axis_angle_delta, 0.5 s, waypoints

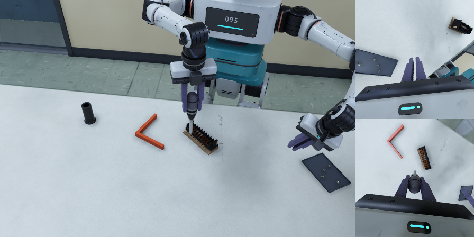R 557 -31 249, 0 0 -100, -48 88 0, 35. L 476 319 98, -29 -35 -89, -13 -91 40, 8. Base. Camera 1307 172 961, -67 -23 -70, -32 95 0

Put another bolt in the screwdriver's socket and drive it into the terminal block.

right position: -0.1 0.0 0.1; rotation: 0.33 -0.39 0.86 0.1; gripper: 2.6
left position: -0.5 10.4 -1.8; rotation: 0.47 0.15 0.87 41.7; gripper: 0.9
base: 0.0 0.0 0.0
